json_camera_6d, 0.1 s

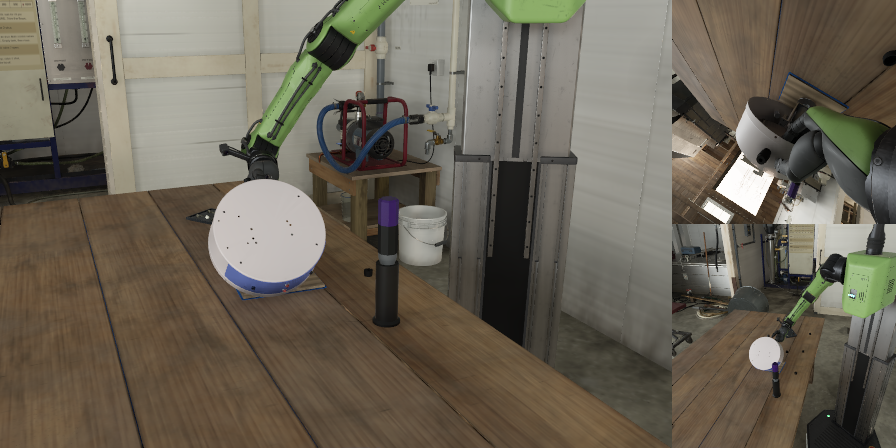R -148 -73 1303, 17 -5 -98, 6 100 -4, 8, tips 16 39 122, 23 62 125, 9 62 125, -10 42 57. Base. Camera 508, -1 -95 -31
{"arm": {"position": [-0.148, -0.073, 1.303], "rotation": [-0.983, 0.053, -0.177, 0.060, 0.997, -0.037], "gripper": 0.008, "thumb": [0.016, 0.039, 0.122], "index": [0.023, 0.062, 0.125], "middle": [0.009, 0.062, 0.125], "ring": [-0.010, 0.042, 0.057]}, "base": [0.000, 0.000, 0.000]}

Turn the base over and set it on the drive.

{"arm": {"position": [-0.147, -0.073, 1.315], "rotation": [-0.981, 0.056, -0.185, 0.056, 0.998, 0.006], "gripper": 0.023, "thumb": [0.015, 0.028, 0.124], "index": [0.024, 0.071, 0.125], "middle": [0.008, 0.070, 0.124], "ring": [-0.010, 0.041, 0.063]}, "base": [0.000, 0.000, 0.000]}
